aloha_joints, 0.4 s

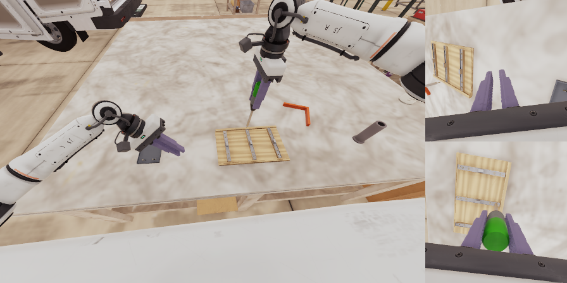R joints 93 36 -88 78 -87 93 -46, 548 -210 203, 0 3 -100, 100 -1 0, 37. L joints 44 43 -52 101 -93 74 54, 437 92 80, -4 -59 -81, -22 80 -57, 14. Torso joints 359. Base. Camera 141 -8 556, 56 -6 -82, -11 -99 0
[0.762, 0.750, -0.911, 1.757, -1.630, 1.297, 0.947, 0.11, 1.626, 0.620, -1.534, 1.361, -1.521, 1.629, -0.810, 0.29, 0.359, 0.000, 0.000, 0.000]

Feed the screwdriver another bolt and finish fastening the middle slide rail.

[0.855, 0.771, -0.986, 1.780, -1.802, 1.480, 1.648, 0.11, 1.608, 0.638, -1.540, 1.357, -1.535, 1.612, -0.834, 0.21, 0.359, 0.000, 0.000, 0.000]
